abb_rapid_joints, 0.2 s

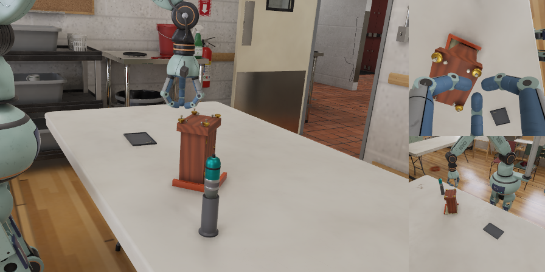R joints 28 32 97 3 48 -153, 463 -245 238, 0 0 -100, -56 83 0, 18, tips 0 -17 132, 14 8 132, -15 9 133. Torso joints 321. Base. Camera -50 -1214 494, 50 81 -29, 86 -51 6
MoveAbsJ [28.0,31.8,96.7,2.5,47.9,-153.5], vmax, fine, tool0;
g_MoveTo 17.6;
Set_thumb [0.0,-16.9,132.5];
Set_index [14.3,8.0,132.3];
Set_middle [-14.8,8.6,132.7];
Set_torso [320.5];
Set_base [0.0,0.0,0.0];

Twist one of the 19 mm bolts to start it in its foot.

MoveAbsJ [28.1,32.8,96.9,2.6,46.8,-153.7], vmax, fine, tool0;
g_MoveTo 18.0;
Set_thumb [0.0,-16.3,132.7];
Set_index [14.1,7.8,132.9];
Set_middle [-15.1,8.7,132.9];
Set_base [0.0,0.1,0.0];
